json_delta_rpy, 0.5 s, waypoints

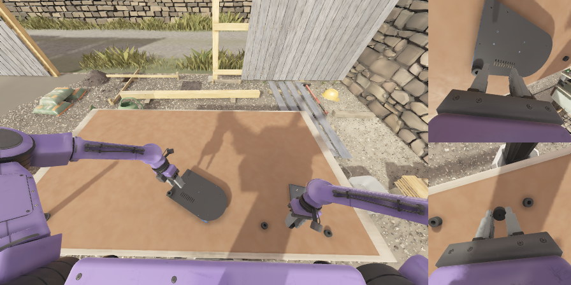R 265 -324 81, -30 17 -94, 11 98 14, 28. L 416 185 110, -16 -33 -93, -32 -88 36, 44. Base. Camera 126 2 769, 64 1 -77, 2 -100 0

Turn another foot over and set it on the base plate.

{"right": {"position": {"x": 56.9, "y": 67.0, "z": 32.0}, "rotation": {"roll": 16.3, "pitch": 21.7, "yaw": -19.8}, "grip": 0.19}, "left": {"position": {"x": 49.9, "y": -99.5, "z": 33.4}, "rotation": {"roll": -10.1, "pitch": 30.5, "yaw": 25.8}}}
